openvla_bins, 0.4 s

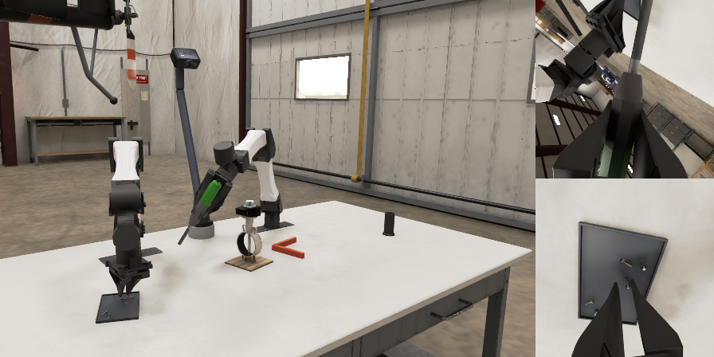R -364 285 1112, 0 99 12, 79 -8 61, 16. L -193 95 1231, -28 48 -83, 84 54 3, 30. Camera 511, 2 -99 -17

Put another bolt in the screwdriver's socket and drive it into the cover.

129 138 128 134 128 130 55 128 128 128 128 128 128 69
